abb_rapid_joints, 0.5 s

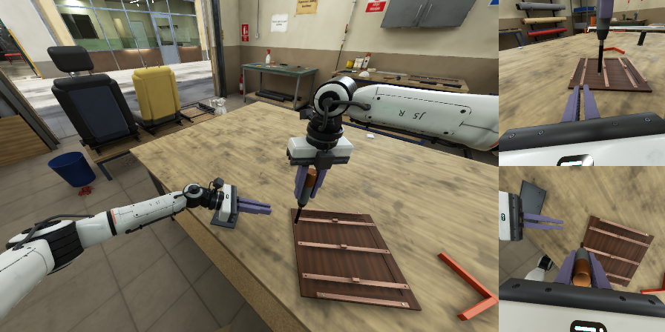R joints 103 21 -97 85 -78 89 49, 495 -73 987, 1 0 -100, 25 -97 0, 30. L joints 45 41 -68 82 -46 36 -81, 527 28 846, 23 -92 -33, -96 -27 8, 9. Torso joints 355. Base. Camera 154 17 1336, 77 15 -62, 20 -98 0
T_ROB_R: MoveAbsJ [103.2,20.7,-96.5,84.7,-78.1,89.2,49.0], vmax, fine, tool0;
T_ROB_R: g_MoveTo 30.1;
T_ROB_L: MoveAbsJ [45.0,40.8,-67.5,82.2,-46.1,36.4,-81.3], vmax, fine, tool0;
T_ROB_L: g_MoveTo 9.3;
Set_torso [355.0];
Set_base [0.0,0.0,0.0];

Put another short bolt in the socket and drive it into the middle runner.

T_ROB_R: MoveAbsJ [101.7,28.4,-99.6,97.2,-80.3,84.9,53.3], vmax, fine, tool0;
T_ROB_R: g_MoveTo 0.3;
T_ROB_L: MoveAbsJ [75.8,43.5,-96.1,87.8,-72.3,42.0,-30.9], vmax, fine, tool0;
T_ROB_L: g_MoveTo 9.6;
Set_torso [353.7];
Set_base [0.0,0.1,0.0];
